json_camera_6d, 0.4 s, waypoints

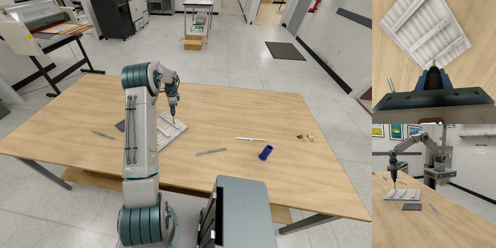R -84 -87 943, -1 69 72, -23 -71 67, 29. Base. Head -80 47. Camera 786, 0 -69 -73
{"arm": {"position": [-0.084, -0.087, 0.943], "rotation": [-0.974, 0.160, -0.162, -0.227, -0.706, 0.670], "gripper": 0.029}, "base": [0.000, 0.000, 0.000], "head": [-1.395, 0.816]}

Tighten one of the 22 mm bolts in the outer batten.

{"arm": {"position": [-0.085, -0.084, 0.947], "rotation": [-0.977, 0.155, -0.147, -0.214, -0.707, 0.674], "gripper": 0.019}, "base": [0.000, 0.000, 0.000], "head": [-1.395, 0.816]}
